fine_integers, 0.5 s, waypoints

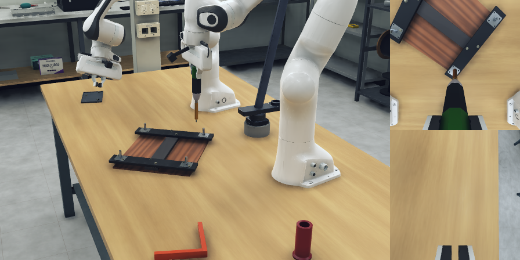R 507 -499 121, 27 49 -83, 93 11 36, 7. L 251 -7 271, 3 -1 -100, 0 -100 1, 30. Camera 908 1616 789, -34 -86 -39, -93 38 -1
50750,-49949,12147,-18280,-22576,-8732,744,25055,-667,27092,31322,61,462,2955

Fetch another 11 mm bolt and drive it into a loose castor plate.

52096,-61777,10231,-17900,-25391,-4297,872,22004,1277,23611,31397,30,392,16
